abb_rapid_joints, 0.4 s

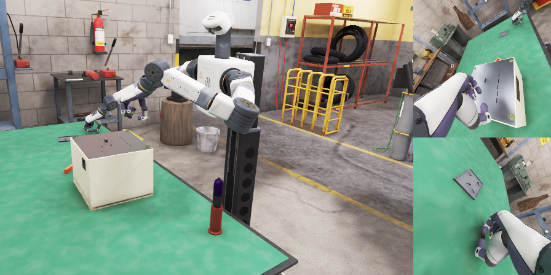R joints 50 67 -75 66 59 -26 17, 584 -597 -4, 3 -23 -97, 100 -6 5, 5, tips 17 32 106, 18 60 107, 7 45 65, -10 42 58, -21 41 52. L joints 72 61 -53 106 91 -76 -6, 537 245 304, 0 0 -100, -67 74 0, 14, tips 18 -27 106, 17 -67 108, 6 -44 74, -10 -40 66, -21 -39 59. Torso joints 678. Base. Camera 836 1414 655, -43 -84 -32, -90 44 5
T_ROB_R: MoveAbsJ [50.2,67.3,-75.2,66.1,59.1,-25.7,17.1], vmax, fine, tool0;
T_ROB_R: g_MoveTo 4.9;
T_ROB_R: Set_thumb [16.8,32.4,105.7];
T_ROB_R: Set_index [18.2,59.6,107.2];
T_ROB_R: Set_middle [6.6,44.9,64.6];
T_ROB_R: Set_ring [-9.7,41.7,57.6];
T_ROB_R: Set_little [-21.3,40.8,52.3];
T_ROB_L: MoveAbsJ [72.2,60.5,-52.8,105.6,91.1,-76.2,-6.1], vmax, fine, tool0;
T_ROB_L: g_MoveTo 13.7;
T_ROB_L: Set_thumb [17.6,-26.7,106.4];
T_ROB_L: Set_index [17.3,-67.3,107.8];
T_ROB_L: Set_middle [6.3,-43.5,73.9];
T_ROB_L: Set_ring [-9.9,-40.5,66.2];
T_ROB_L: Set_little [-21.0,-38.9,59.4];
Set_torso [677.6];
Set_base [0.0,0.0,0.0];

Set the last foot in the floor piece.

T_ROB_R: MoveAbsJ [52.9,71.0,-73.7,71.4,60.1,-30.7,16.1], vmax, fine, tool0;
T_ROB_R: g_MoveTo 1.8;
T_ROB_R: Set_thumb [16.9,33.6,104.8];
T_ROB_R: Set_index [18.3,55.6,106.0];
T_ROB_R: Set_middle [6.7,45.0,64.6];
T_ROB_R: Set_ring [-9.8,41.9,57.4];
T_ROB_R: Set_little [-21.0,40.8,52.3];
T_ROB_L: MoveAbsJ [72.2,60.7,-52.7,105.7,91.2,-76.2,-6.2], vmax, fine, tool0;
T_ROB_L: g_MoveTo 13.5;
T_ROB_L: Set_thumb [17.5,-26.7,106.4];
T_ROB_L: Set_index [17.2,-66.6,107.9];
T_ROB_L: Set_middle [6.3,-43.6,74.0];
T_ROB_L: Set_ring [-9.9,-40.5,66.4];
T_ROB_L: Set_little [-20.9,-39.4,58.8];
